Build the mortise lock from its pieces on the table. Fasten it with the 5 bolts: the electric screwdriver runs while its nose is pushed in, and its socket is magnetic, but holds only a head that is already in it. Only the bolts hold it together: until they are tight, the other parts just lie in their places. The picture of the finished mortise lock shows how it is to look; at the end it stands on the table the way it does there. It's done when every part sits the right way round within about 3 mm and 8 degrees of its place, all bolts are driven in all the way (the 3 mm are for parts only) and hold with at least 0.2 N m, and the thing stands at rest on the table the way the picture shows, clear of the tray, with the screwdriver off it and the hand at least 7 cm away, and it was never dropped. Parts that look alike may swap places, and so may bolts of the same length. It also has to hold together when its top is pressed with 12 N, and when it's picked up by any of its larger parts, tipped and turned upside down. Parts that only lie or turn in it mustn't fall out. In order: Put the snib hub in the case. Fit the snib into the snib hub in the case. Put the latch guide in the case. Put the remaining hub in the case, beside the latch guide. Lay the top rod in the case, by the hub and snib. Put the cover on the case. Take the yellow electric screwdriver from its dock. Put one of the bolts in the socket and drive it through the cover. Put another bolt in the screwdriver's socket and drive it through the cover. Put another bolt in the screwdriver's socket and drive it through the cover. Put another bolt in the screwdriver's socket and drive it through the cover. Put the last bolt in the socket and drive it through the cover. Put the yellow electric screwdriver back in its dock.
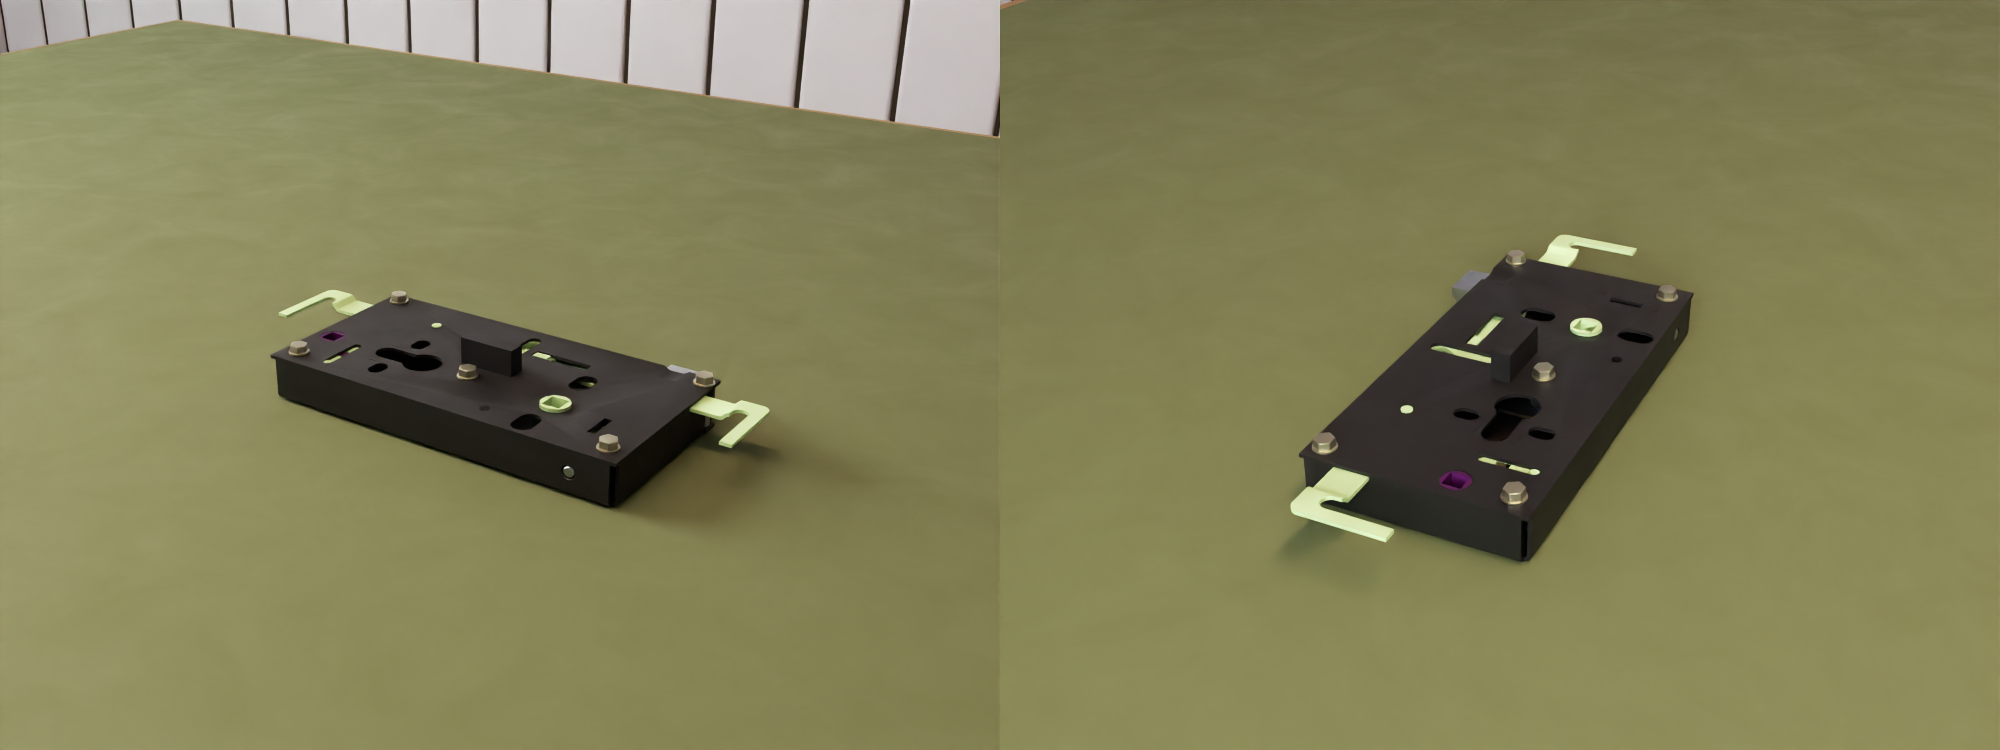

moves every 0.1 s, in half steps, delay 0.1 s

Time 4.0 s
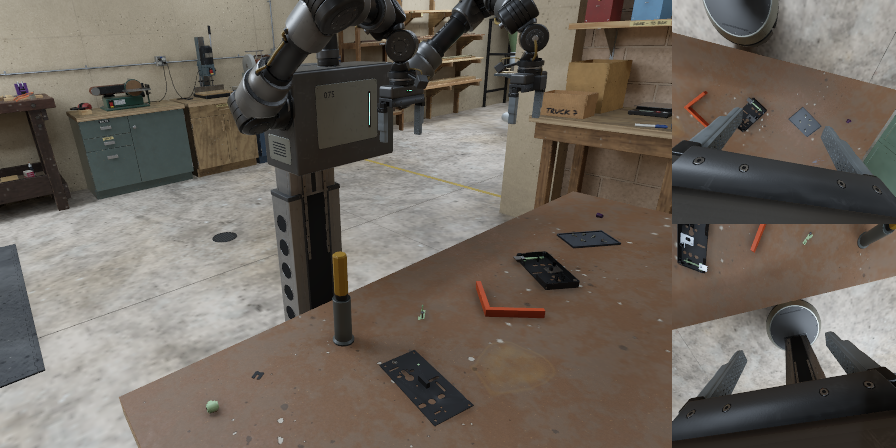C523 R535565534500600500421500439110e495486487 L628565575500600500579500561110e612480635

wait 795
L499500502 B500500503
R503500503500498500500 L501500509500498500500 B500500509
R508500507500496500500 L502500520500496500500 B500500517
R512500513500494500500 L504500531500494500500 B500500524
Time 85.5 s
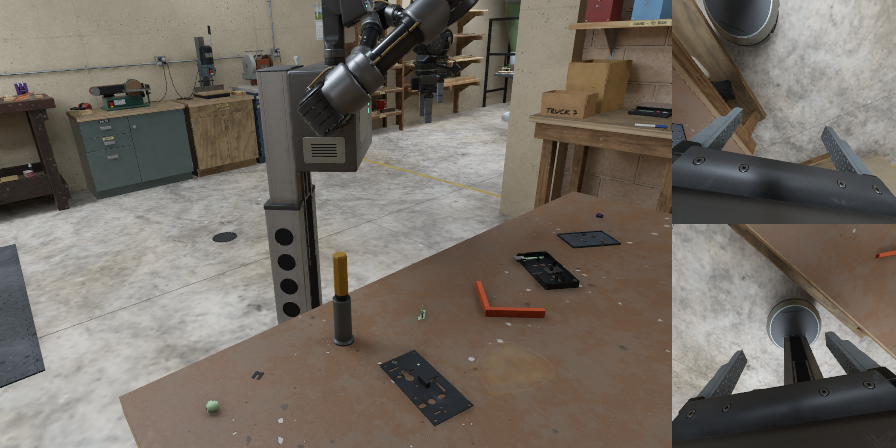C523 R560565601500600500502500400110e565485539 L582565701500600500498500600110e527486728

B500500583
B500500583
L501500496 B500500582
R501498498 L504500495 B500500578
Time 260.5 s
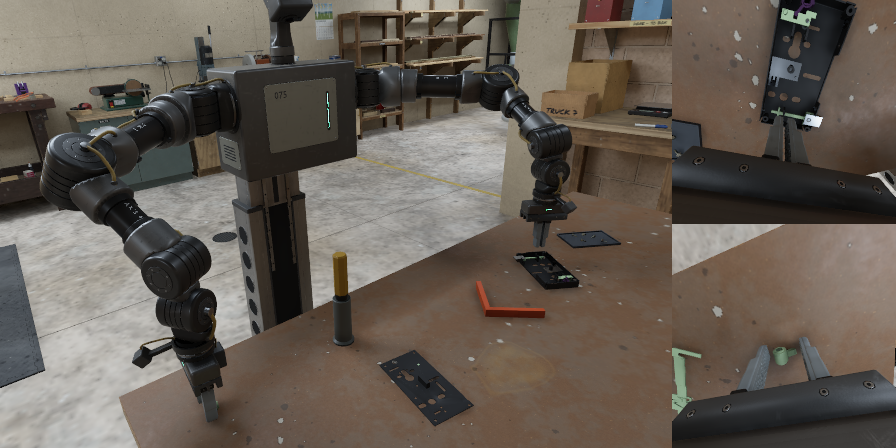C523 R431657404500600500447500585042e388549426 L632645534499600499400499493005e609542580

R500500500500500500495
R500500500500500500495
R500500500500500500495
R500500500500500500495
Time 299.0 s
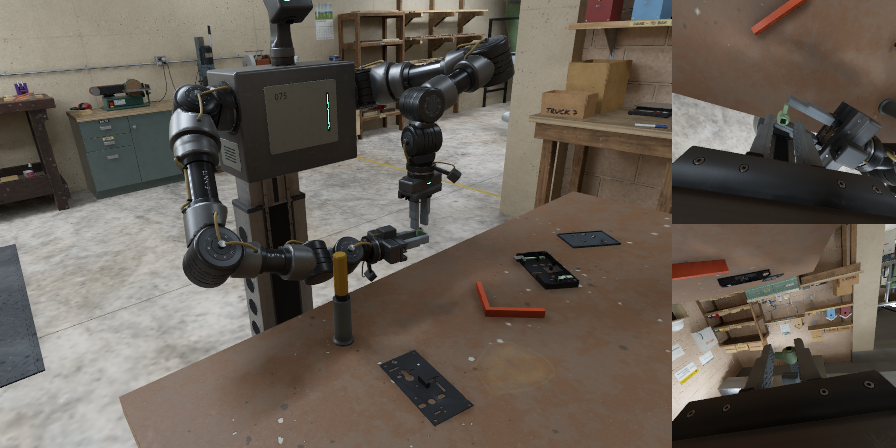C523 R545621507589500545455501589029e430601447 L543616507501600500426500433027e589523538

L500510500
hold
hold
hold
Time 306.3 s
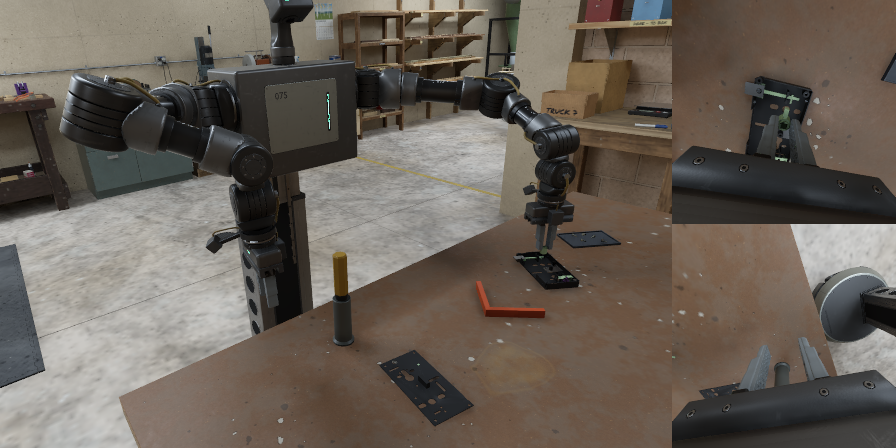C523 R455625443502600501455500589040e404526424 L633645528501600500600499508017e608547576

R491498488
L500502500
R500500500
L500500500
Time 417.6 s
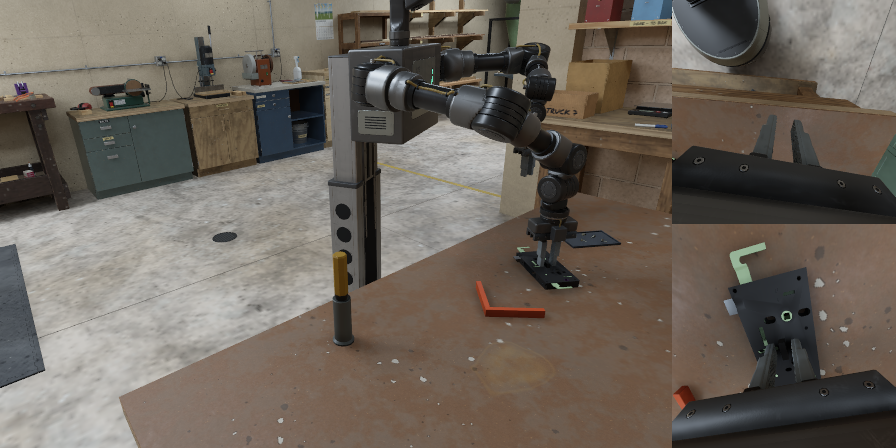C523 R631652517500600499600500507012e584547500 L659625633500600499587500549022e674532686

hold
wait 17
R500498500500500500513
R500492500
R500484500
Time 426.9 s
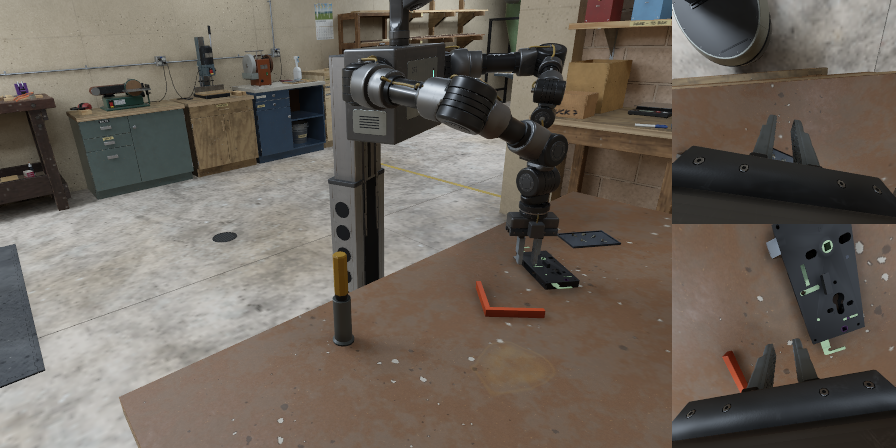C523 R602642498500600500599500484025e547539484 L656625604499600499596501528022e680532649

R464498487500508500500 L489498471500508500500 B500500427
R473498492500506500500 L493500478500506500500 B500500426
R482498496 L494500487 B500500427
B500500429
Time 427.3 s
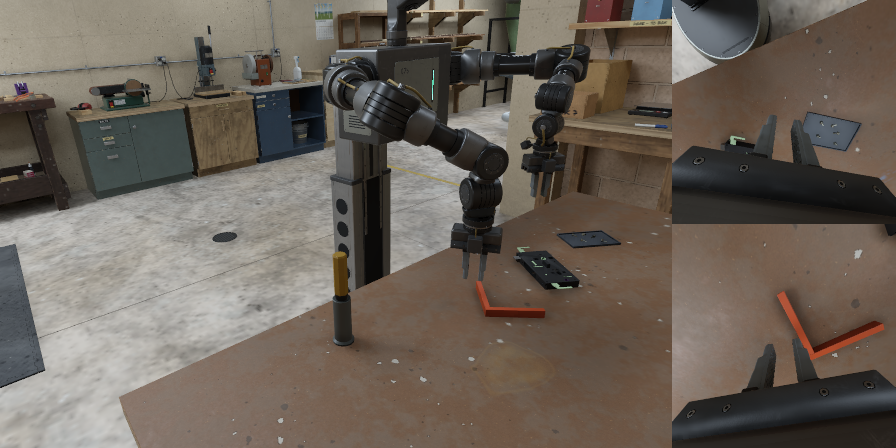C523 R564642484500600500591500458025e508539484 L644625572500600500600500501022e677532611

R506500502 L502498505 B500500435
R520500503500496500500 L509500516500496500500 B500500444
R535498504499494502500 L518500526499494502500 B500500454
R545498503499492502500 L525500530499492502500 B500500466
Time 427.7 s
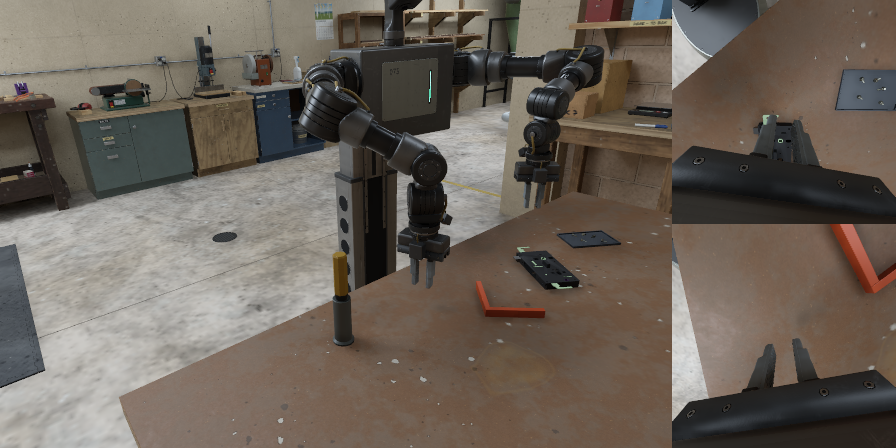C523 R537642481500600500582500443025e486539491 L631625554500600500599500484022e674532589

R556498505500490500500 L530500536498490499500 B500500479
R560500504500488500500e559498502 L533500539498488499500 B500500491
R560500504500488500500 L530500540500488500500e528494540
R550498503500490500500 L526500535502490501500
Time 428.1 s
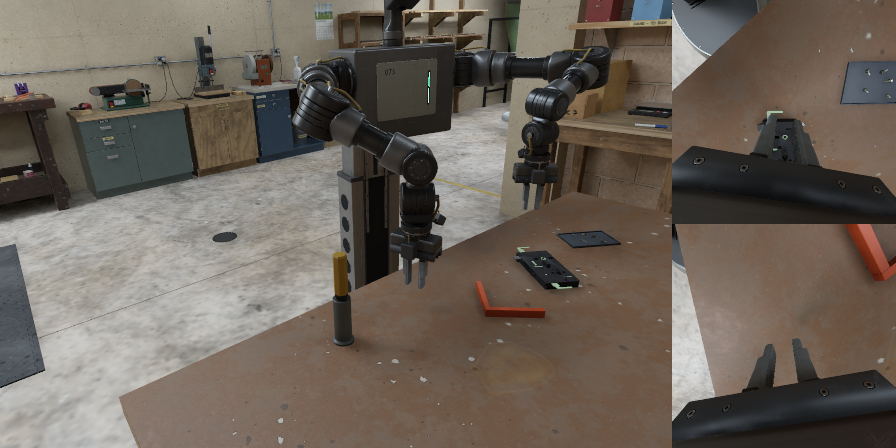C523 R539642482500600500583501444025e491540493 L633625555500600499599500486022e678532591

R534498501500494500500 L515500522
R515500499 L507500511500498500500
hold
hold
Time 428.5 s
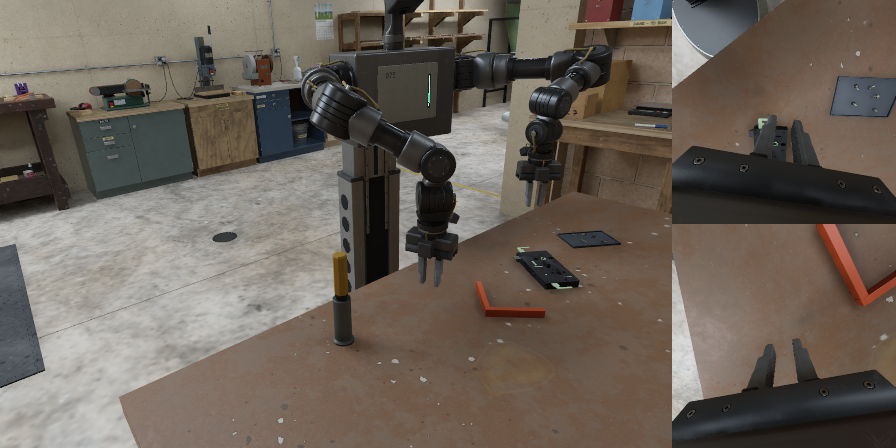C523 R546642482499600500585501448025e496540493 L636625559500600499599500489022e680532594

hold
hold
hold
hold
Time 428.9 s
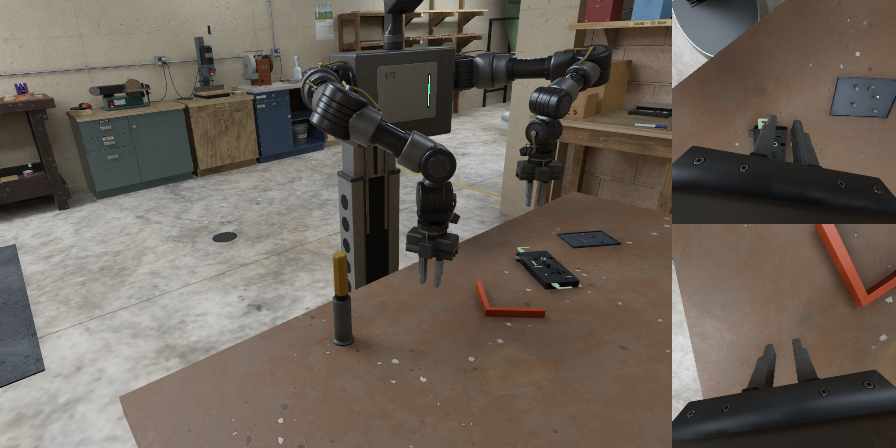C523 R546642482500600500585501448025e495540493 L636625560500600500599500489022e680532594

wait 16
R500498500
R500496500 L502500501500506500500
R498488499 L508502501500518500490
R492472497 L517506500500540500500
R489456494 L526508499500564500500
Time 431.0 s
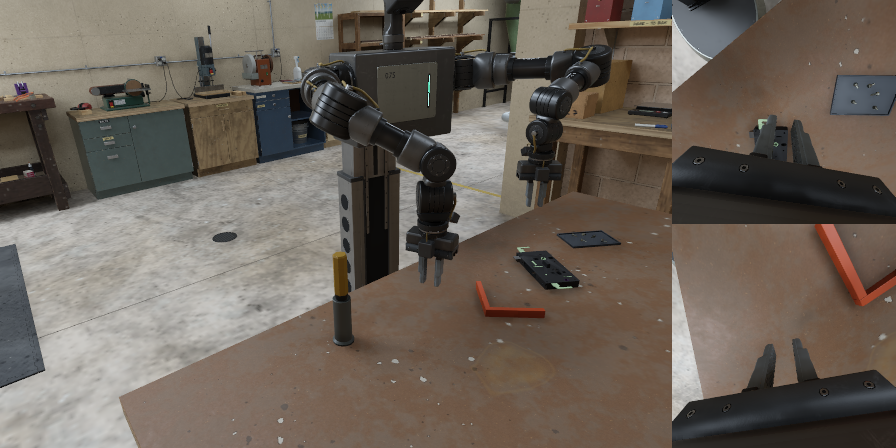C523 R546641482500600500585501448025e495539493 L636625559500600500599500484022e680532595

R486446491500502500500 L534510499500582500500
R479444488500508500523 L539512499498592499500e512496519
R459440477500518500500 L540512500498598499500
R442438467500526500500 L540512500498600499500
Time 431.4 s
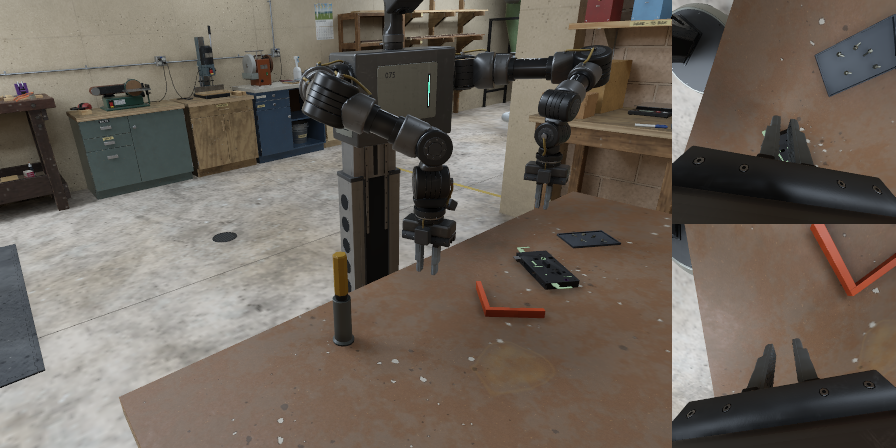C523 R542629480500600500583500445033e489530493 L644627559499600500572500430012e682531599

R427438459500534500500 L539514499500602500500
R424436458500540500500 L537512496500600500500
R418438456500542500500 L539512497499600497500e504492512
R419438454500542500500e434470513 L540512500498600499500
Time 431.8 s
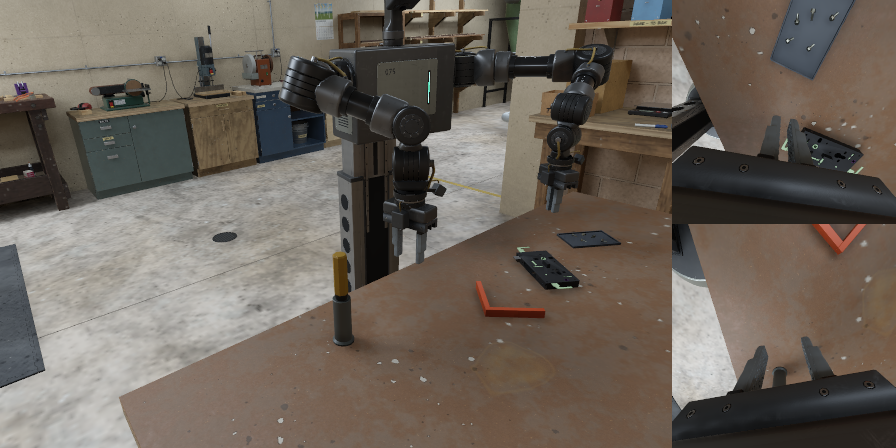C523 R528617471500600500567500426048e474524494 L652630559499600500510500401012e684532602

R419438454500542500500e445456517 L540510500498600499500
R417434452500542500500 L541508498498600499500
R416438455499542502500e455460518 L538514501500600500500
R420438457499540502500e464458517 L540512500500602500500e506508513
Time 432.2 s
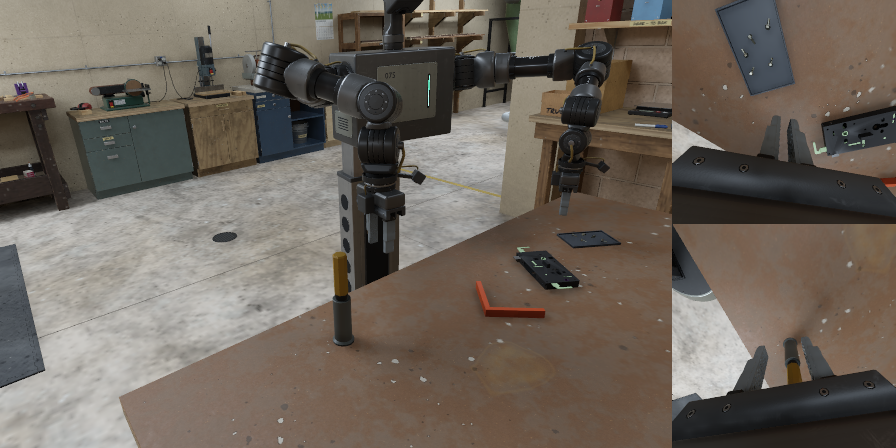C523 R513606463501600500546500411048e465517496 L659632559499600500451499413012e685531604

R429448460500536500500e475460517 L541512498498606499500
R438460465500530500500 L545514499498612499500
R452478472500520500500 L545514499498612499500e505510510
R463492478499512502500 L543512498501606498500
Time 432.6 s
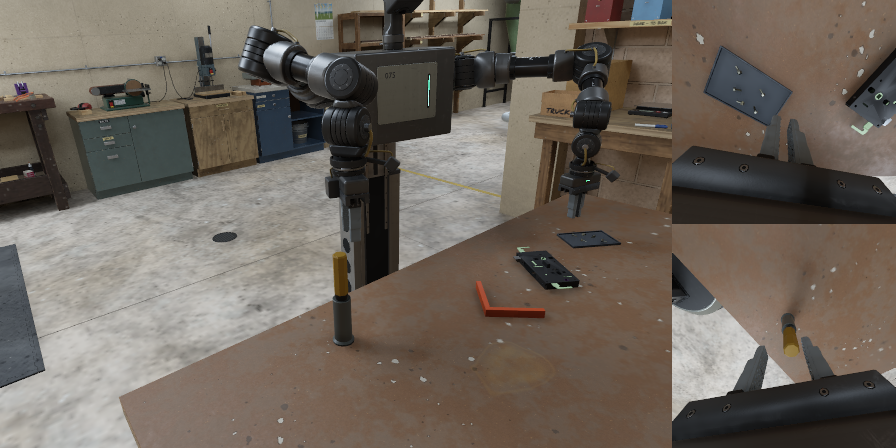C523 R497594454501600500520500402048e458510500 L669635558499600500402499478012e686532607

R477504488499506502500 L540514500501600498500
R489506494 L539514499500600500500e503514510
R496502499 L541510498498600499500
R500498500500500500500 L540512500500600500500e505516510
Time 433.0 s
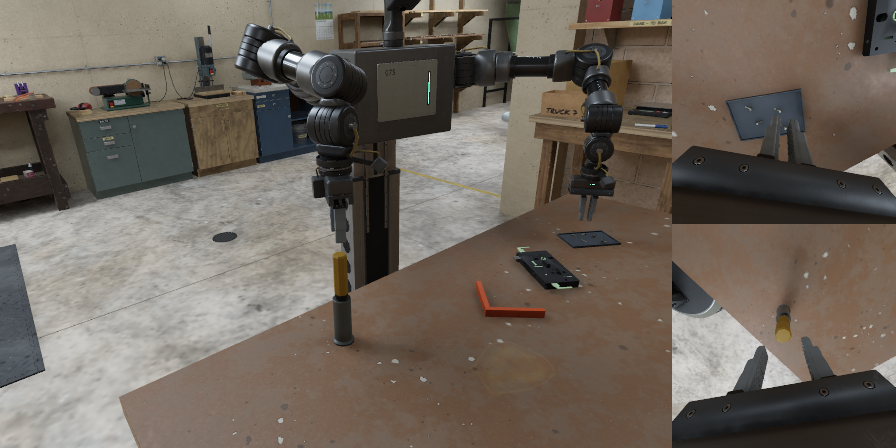C523 R493595452500600500516500401048e457511500 L677638558500600500412500547012e687534608

R502496501e502494501 L541510498500600500500
L538514501500598500500e501504498
L539510497498598499500
L538518501500592500500
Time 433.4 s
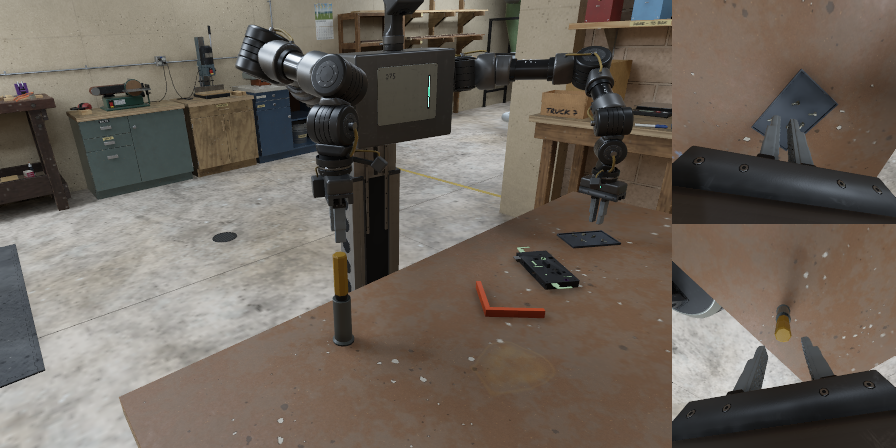C523 R493594452500600500516500401048e457509500 L685640558500600500462500592012e687535608

L535520498500576500500
L532526499500556500500e493504483
L525534501500532500500e490506480
L519534500500514500500
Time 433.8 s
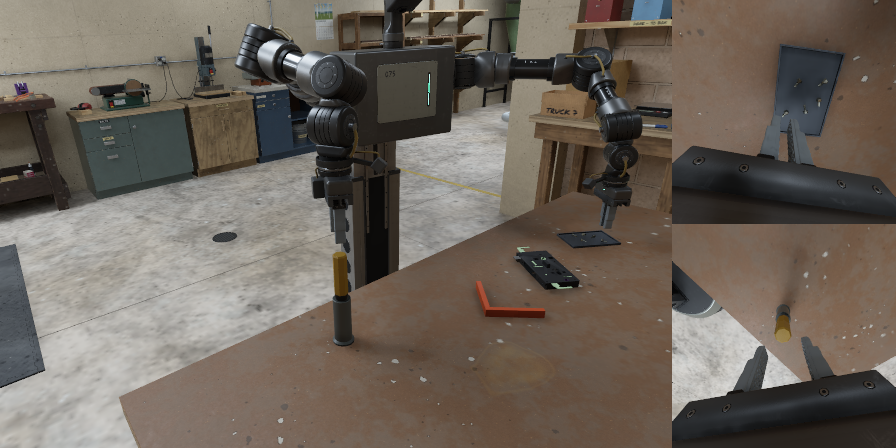C523 R493595452500600500516500401048e457510500 L692645558500600500510500600012e685536604

L510522501e494506487
L504510499
hold
L499504502
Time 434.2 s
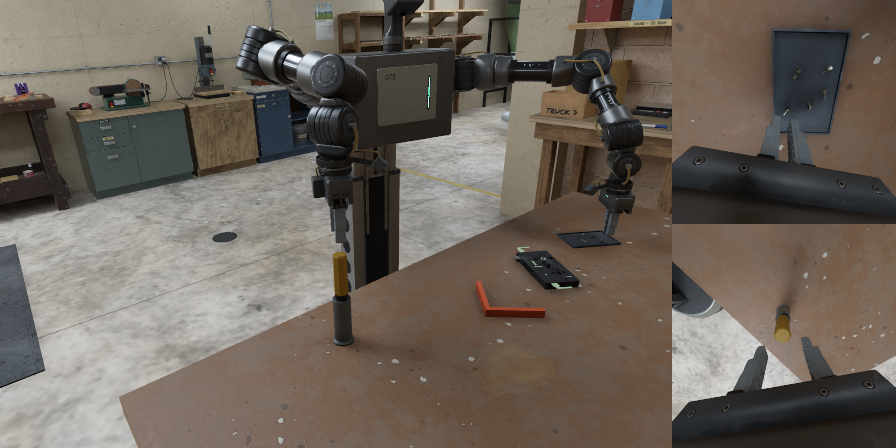C523 R493594452500600500516500401048e457510500 L694650558500600500513500599012e684537602

hold
hold
hold
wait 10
R500504500
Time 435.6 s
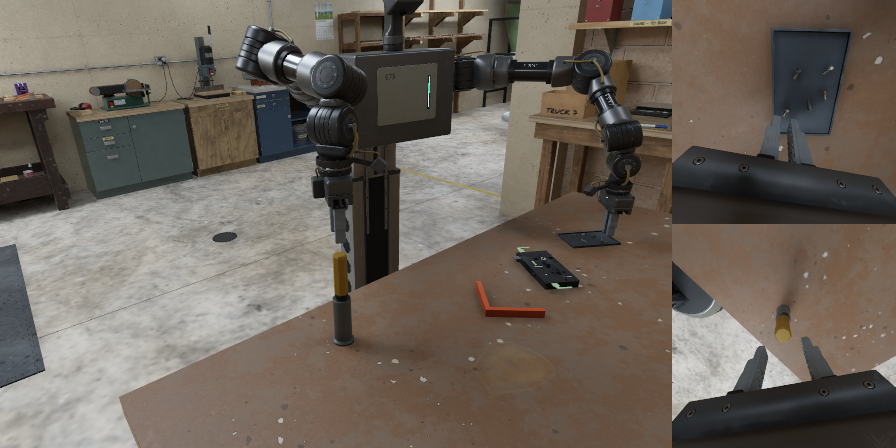C523 R493595452500600500516500401048e457511500 L694650558500600500513500599012e684537602

R501514503
R501528503500500500494
R501548503
R502560501
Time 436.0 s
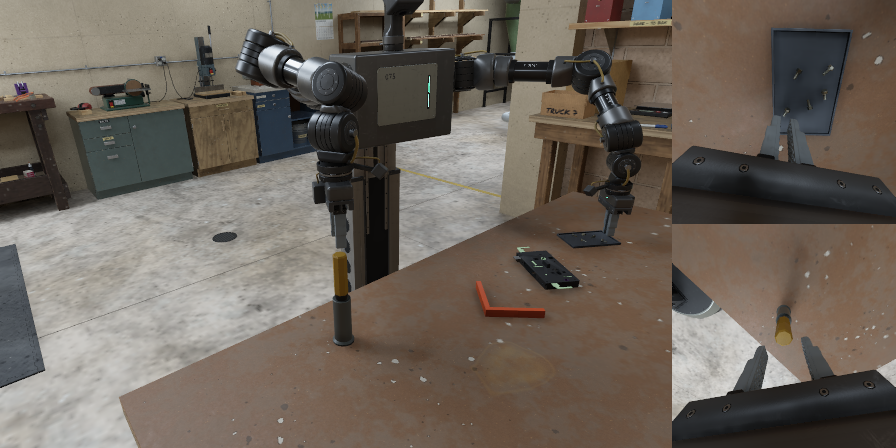C523 R493598452500600500516500401048e457512500 L694650558500600500513500599012e684537602

R501562503
R500558500
R499560502
R500560500
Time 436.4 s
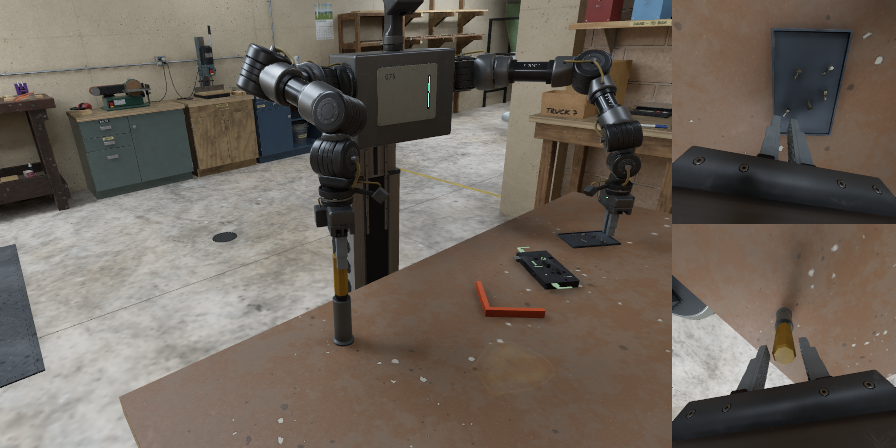C523 R493611452500600500516500401042e457519498 L694650558500600500513500599012e684537602

R500552500
R498540499
R500526500
R500514500
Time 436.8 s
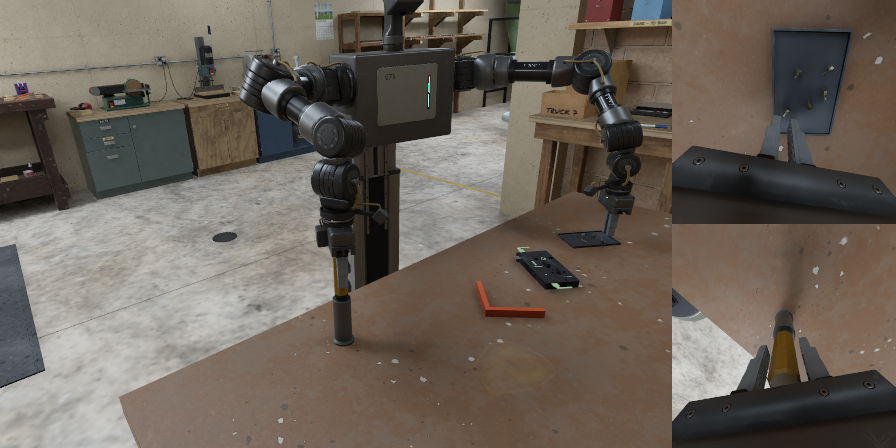C523 R493621452500600500516500401042e458526496 L694650558500600500513500599012e684537602

Re499512497
R500502500
hold
hold
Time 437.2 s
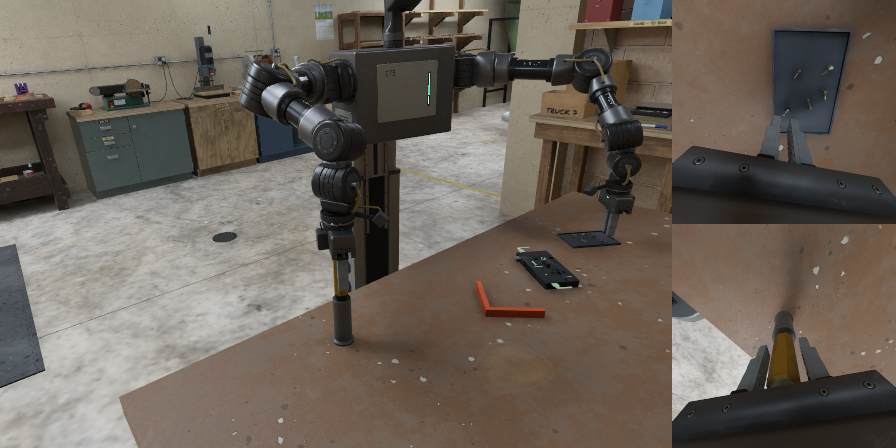C523 R493622452500600500516500401042e458528496 L694650558500600500513500599012e684536601

hold
hold
R499498502500500500460
R499500502500500500460
R500500500500500500460
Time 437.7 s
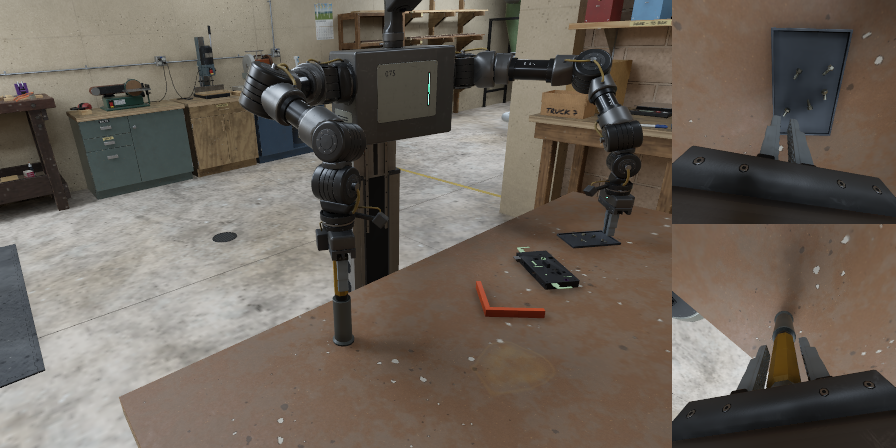C523 R493622452500600500516500401038e458528496 L694650558500600500513500599012e684536602

R500500500500500500469
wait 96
L500502500500500500488
L503510499498502499500
L504520499498504499500e494506487
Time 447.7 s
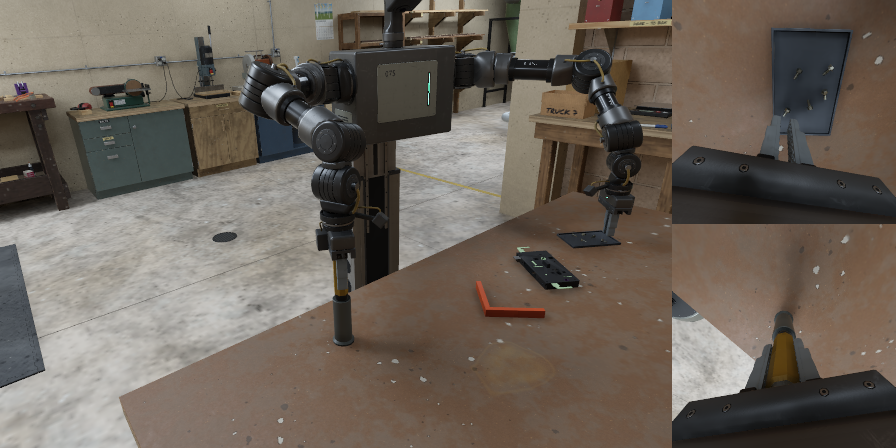C523 R493622452500600500516500401028e458528496 L694650558500600500513500599010e684537601

L504522499500504500500
L500520500
L497516503
L493510502
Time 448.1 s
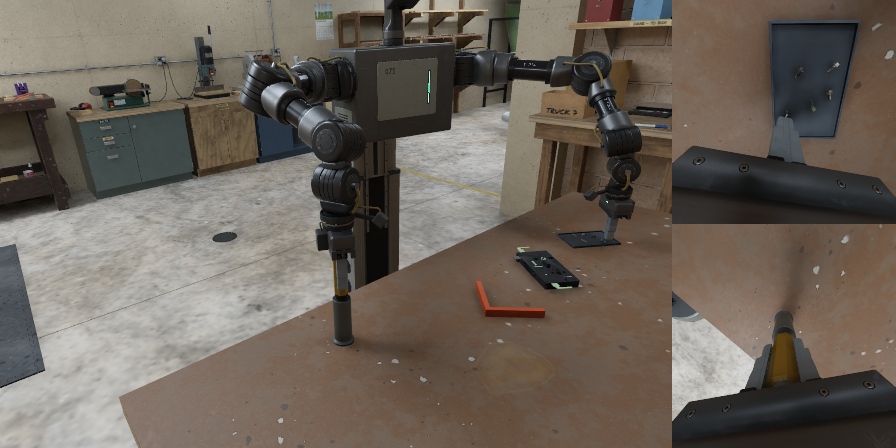C523 R493622452500600500516500401028e458527496 L694654558500600500515500599000e683538599

L490504505
L487500506e505504510
Re502506501 L487500506
L487500506
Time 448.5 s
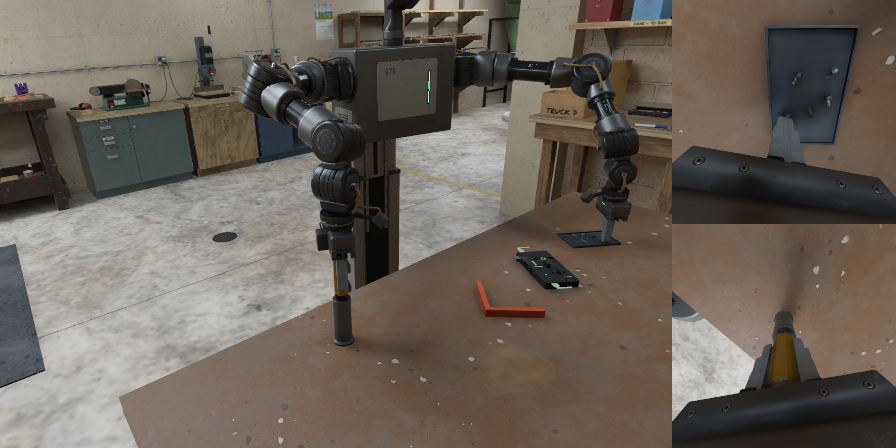C523 R493622452500600500516500401028e458527496 L692655558500600500515500599000e683539600

L487500506
L488498504500500500514
L493490502500500500512
L498482499
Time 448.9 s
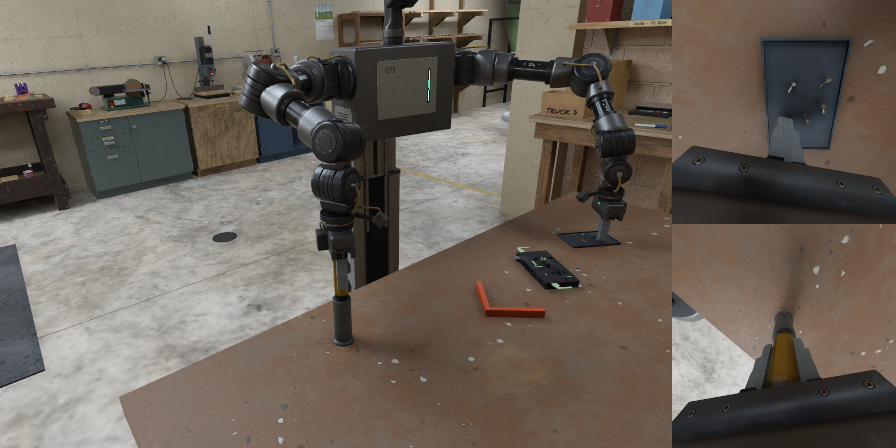C523 R493622452500600499516499401028e458528496 L690655559500600500515500599000e684539601

L500474500e507486511
L500474500
L502482501e507494511
Re504498499 L500492500
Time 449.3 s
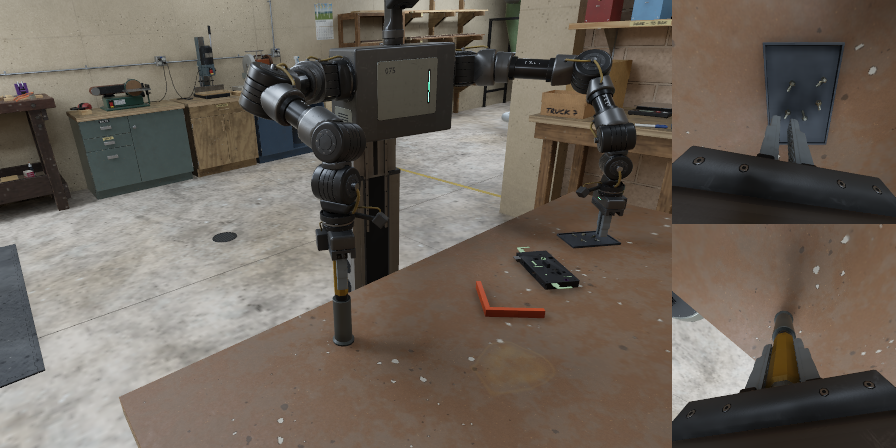C523 R493622452500600499516499401028e458528496 L690650559500600500515500599012e685536603

hold
hold
hold
hold
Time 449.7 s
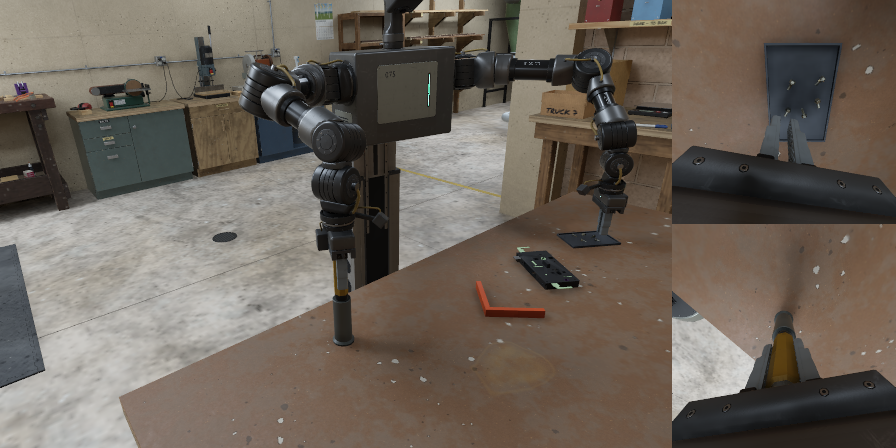C523 R493622452500600500516500401028e458528496 L690650559500600500515500599012e685536604

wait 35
L501502503
L503508503500498500500
L502516505501494498500
L502520505
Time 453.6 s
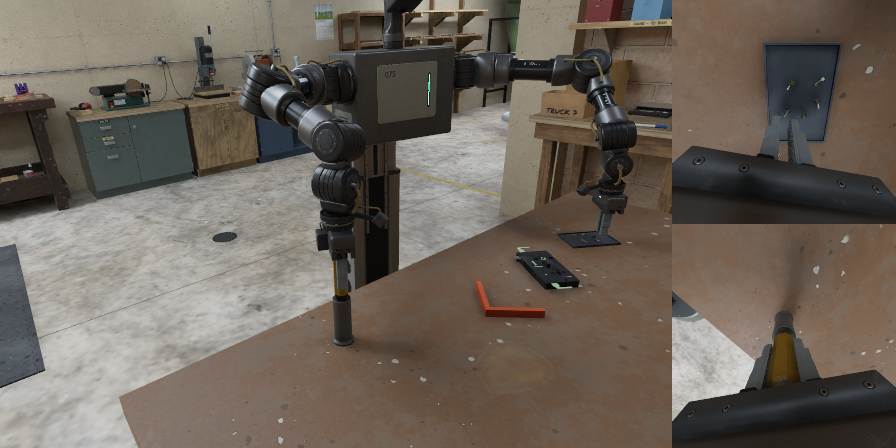C523 R493622452500600500516500401028e458528496 L690651560500600500514500599012e685537604

L503520503500496500500
L503520503
L501518503500498500500
L500514500
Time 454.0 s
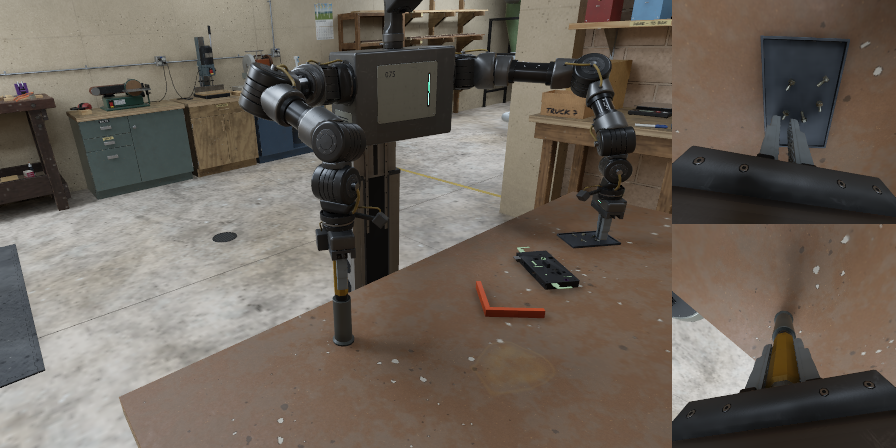C523 R493622452500600500516500401028e458528496 L691655561500600500511500599012e685540603

L501510498
L500506500
hold
hold
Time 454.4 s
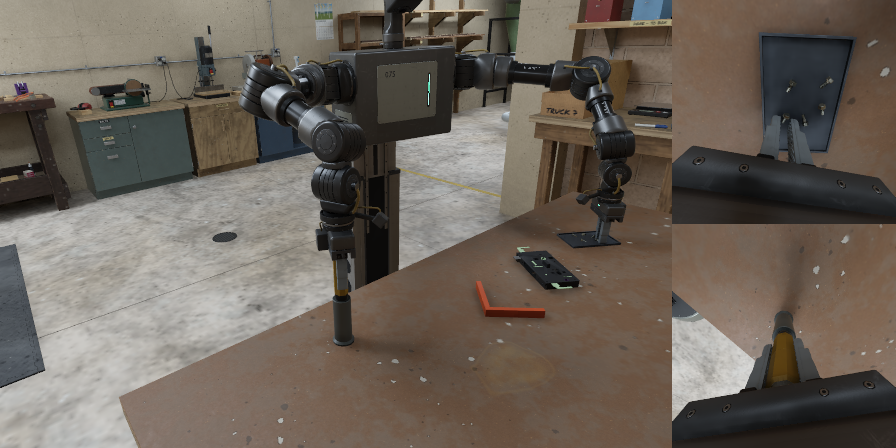C523 R493622452500600499516499401028e458528496 L691657560500600500511500599012e684541603

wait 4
L500502500500500500488
hold
hold
L499502502
hold
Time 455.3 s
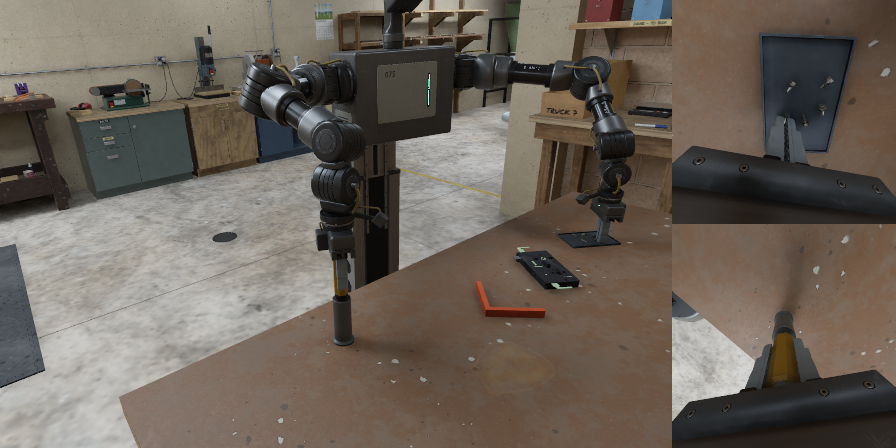C523 R493622452500600499516499401028e458528496 L691657560500600500511500599002e684541603

hold
hold
hold
hold
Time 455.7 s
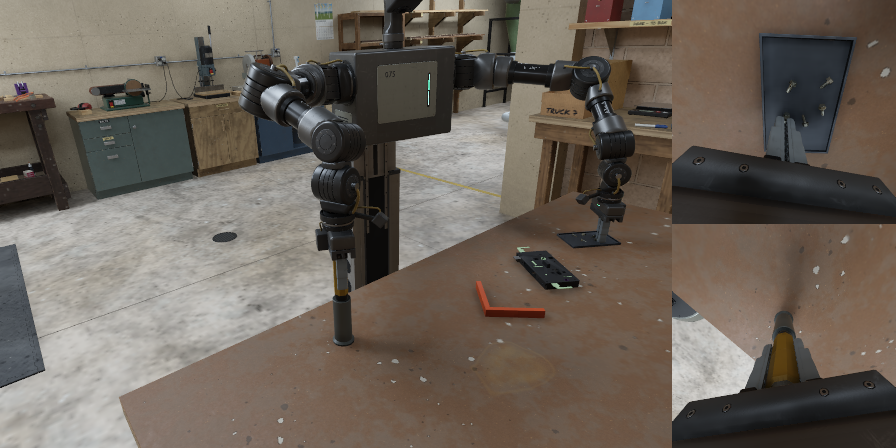C523 R493622452500600499516499401028e458528496 L691657560500600500511500599002e684541603

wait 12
R500496500 L500498500
R500492500 L498494499
R500476500 L496476499
R500460500 L490458499
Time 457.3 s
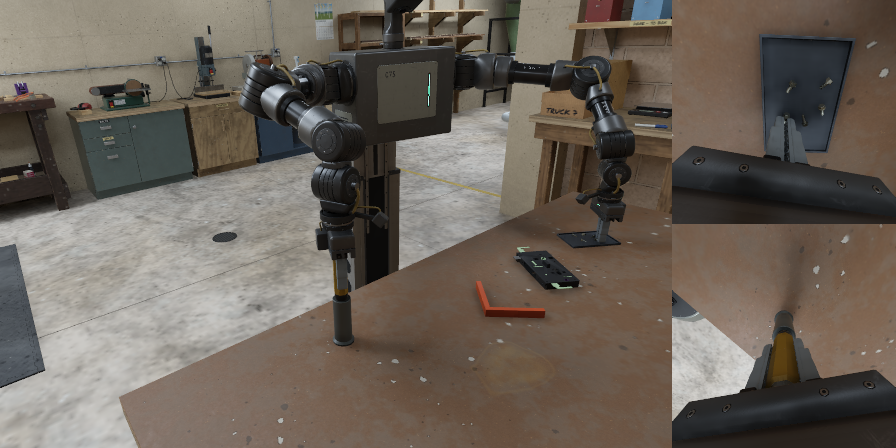C523 R493621452500600500516500401028e458528496 L690656560500600500511500599003e684541603

R499440502 L475448493
R499428504e496456505 L455450488
R502422501 L433454480e499484497
R503420499 L414460474
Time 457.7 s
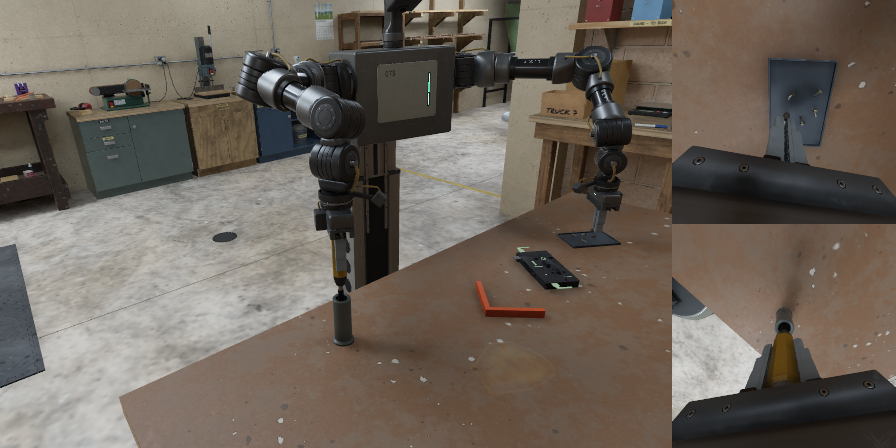C523 R493609452500600500516500401028e456522497 L684646558501600500511500599003e685534604

R500422500e507448511 L406468473
R503420499e511436512 L401468467
R504432508 L408472473
R512442519e502458511 L418476475
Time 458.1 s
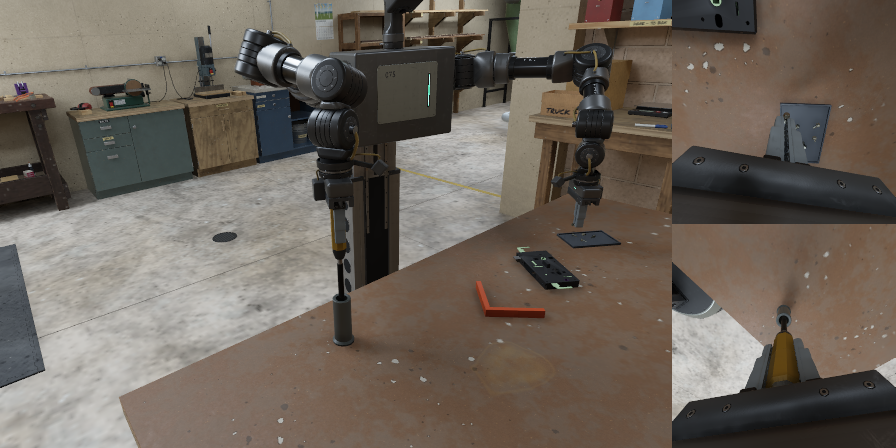C523 R494592453500600500516500401028e457509500 L663639552501600500511500599003e681531596

R526462541e495462513 L442484484
R541474563 L467492490
R553486583
R561492592e503476510 L497500501
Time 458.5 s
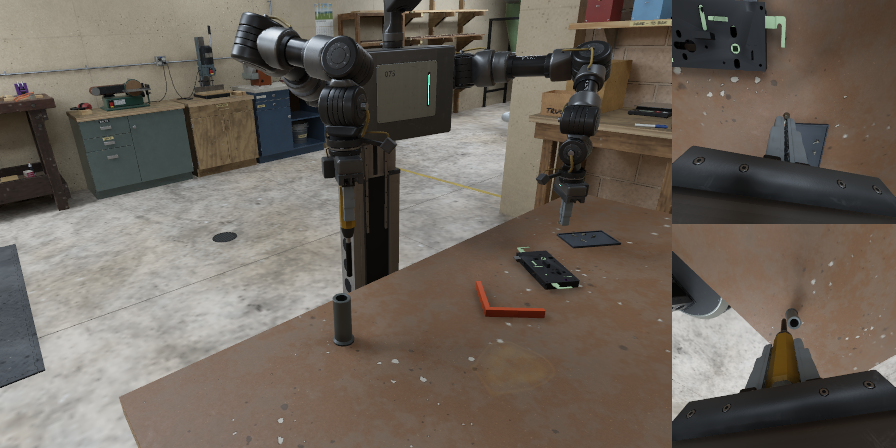C523 R501587464500600499516499401028e455504502 L655636549501600500511500599003e678530592

R563494592
R561494592e518474504
R551494578
R536496560
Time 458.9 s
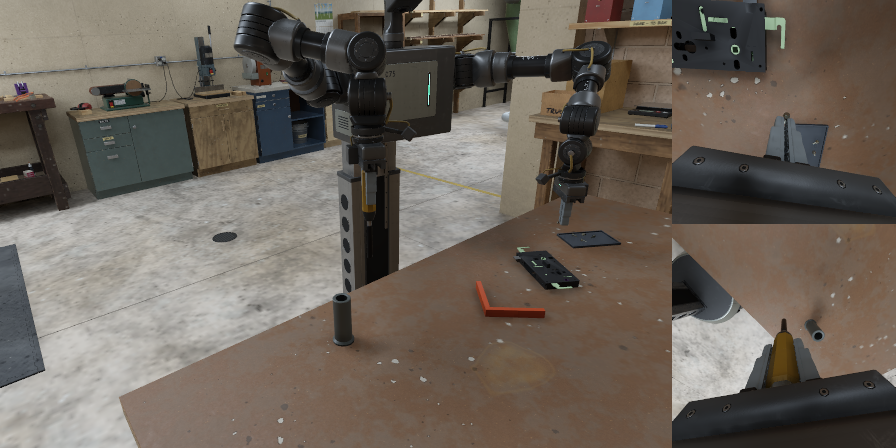C523 R512586481500600499516499401028e458499503 L655636549500600500511500599003e678530592

R523498536
R511498517
R506498506
hold
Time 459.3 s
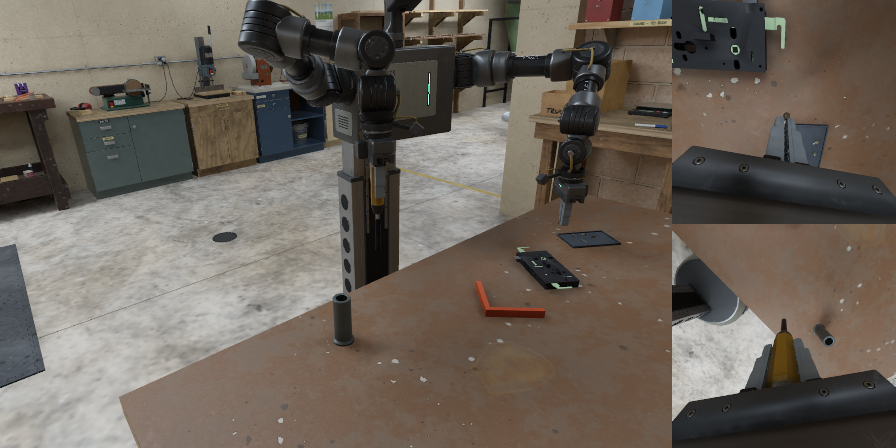C523 R516586486500600500516500401028e459498503 L655636549500600500511500599003e678530592

hold
R499498502
L500500500
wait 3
R500498500
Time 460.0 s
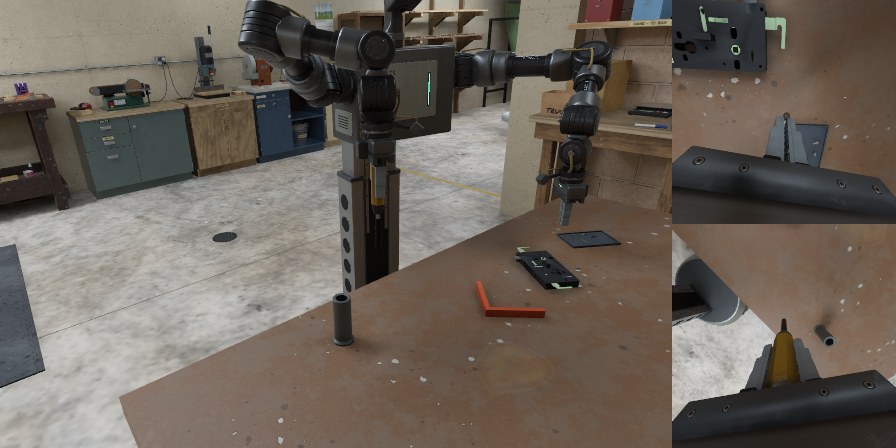C523 R516586486500600500516500401028e459499503 L655636549500600500511500599003e678530592

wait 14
B500500501
R506498500500498500500 L504500506500498500500 B500500510
R524498498500494500500 L513500522500496500500 B500500524
R549498498500490500500 L528500542500490500500 B500500540
R570496501499488502500 L537502558499488502500 B500500553
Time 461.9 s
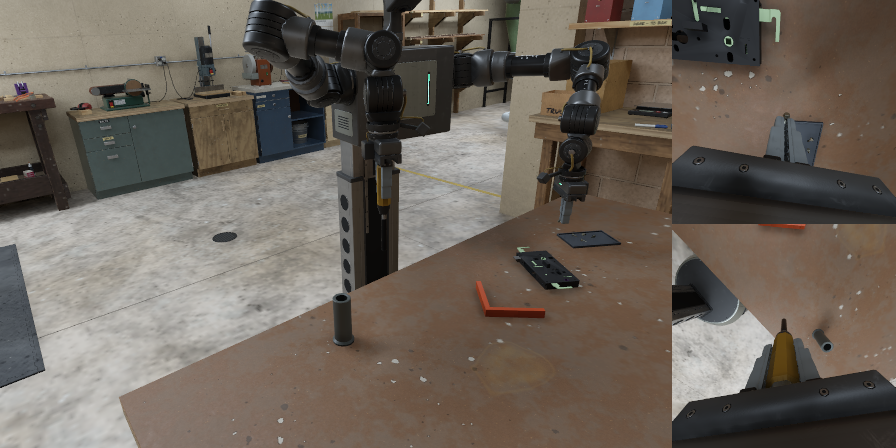C523 R525586485500600500523500403028e472498498 L659636557501600501504499600003e683530606

R573496505499488502500 L535502561497488501500 B500500563
R561496507500488500500 L525500556499490502500 B500500568
R540496508 L513498541500492500500 B500500569
R518498504500496500500e521492505 L503498522 B500500565
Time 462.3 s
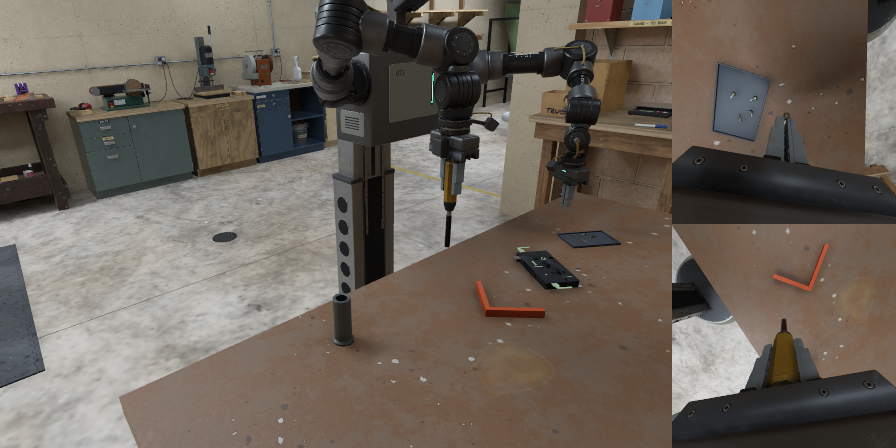C523 R567586489499600500549500413028e512498490 L676637595500600500477500597003e687530648

R498500499 L495498502 B500500560
R481498493500502500500 L493500483501502498500 B500500549
R466498488501506498500 L496500464500506500500 B500500536
R450498480501510498500 L493498447502510501500 B500500520
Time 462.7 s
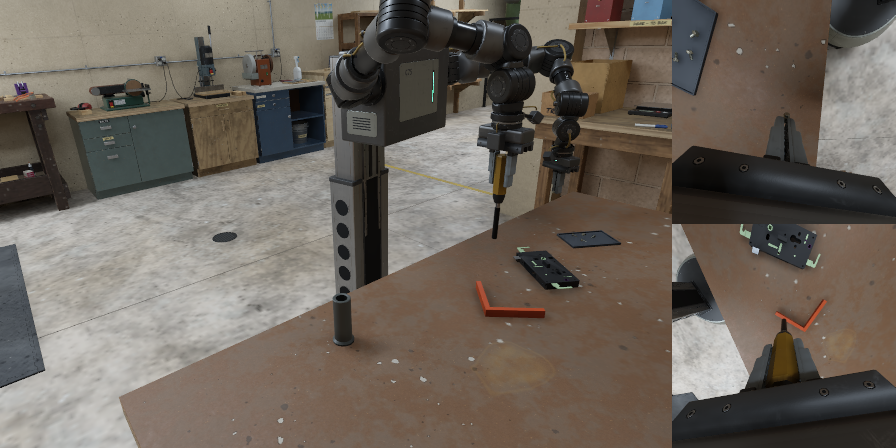C523 R589586497499600500563500422028e532498488 L680637619501600500461500592003e683530668

R435498473501514498500 L490496433502512501500
R435500475500514500500 L488496432501514498500
R449500482500510500500 L491498448499510497500
R471498492 L495500473498506499500
